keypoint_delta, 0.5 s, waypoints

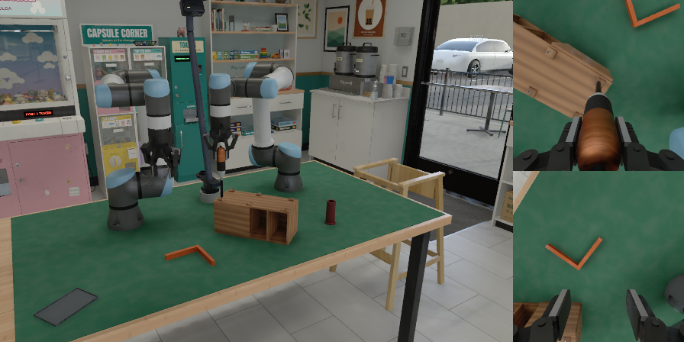R -309 428 1266, 0 100 0, -94 0 33, 55. L -134 429 1479, -1 100 0, -98 -1 -19, 33. Camera 758, 0 32 95, 100 0 0

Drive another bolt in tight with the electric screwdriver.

R501500500499500500499500500 L500500500533499506468499494
